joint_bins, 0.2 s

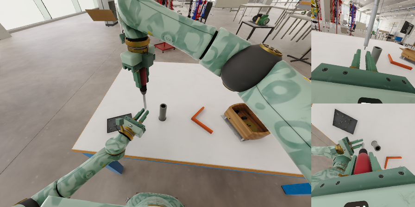R joints 108 -10 -75 60 139 -134 61, 504 91 1055, 0 0 -100, 87 -50 0, 35. L joints 7 29 -37 117 -54 -22 -96, 497 95 872, 90 -42 4, -42 -91 0, 16. Torso joints 265. Base. Head 6 48. Camera 176 8 1298, 67 6 -74, 10 -100 0

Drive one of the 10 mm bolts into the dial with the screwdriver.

128 128 128 128 129 128 128 58 127 128 128 129 128 128 128 37 128 128 128 128 128 128
